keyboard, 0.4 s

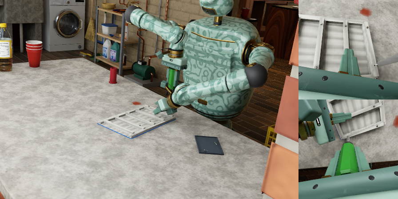R 146 486 1604, 0 100 0, -71 0 71, 31. L 88 615 1563, -49 64 59, 77 1 64, 0. Base. Camera 1415, 3 34 94, 100 -9 0

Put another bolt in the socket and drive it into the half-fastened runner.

R> d1 f6 w1 x10 L> a2 f7 w1
